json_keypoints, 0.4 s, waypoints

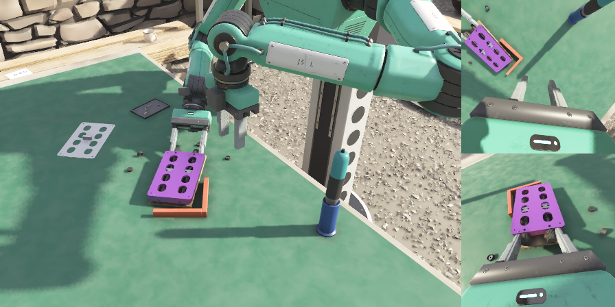R 498 -13 792, 58 62 -53, 73 -68 0, 73. L 562 301 1041, -1 -1 -100, 0 100 -1, 44. Base. Camera 975 886 1527, -46 -66 -59, -82 57 0
{"right": {"points": [428.5, -87.0, 855.8, 463.5, 19.0, 791.7, 531.6, -44.1, 791.8]}, "left": {"points": [562.4, 301.9, 1161.1, 561.4, 333.1, 1040.9, 561.7, 269.1, 1041.3]}, "base": [0.0, 0.0, 0.000]}

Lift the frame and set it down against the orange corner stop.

{"right": {"points": [424.3, -89.3, 848.4, 463.2, 15.0, 787.3, 524.2, -41.1, 786.6]}, "left": {"points": [562.0, 301.8, 1161.1, 561.0, 333.1, 1040.9, 561.3, 269.1, 1041.3]}, "base": [0.0, -0.2, 0.000]}
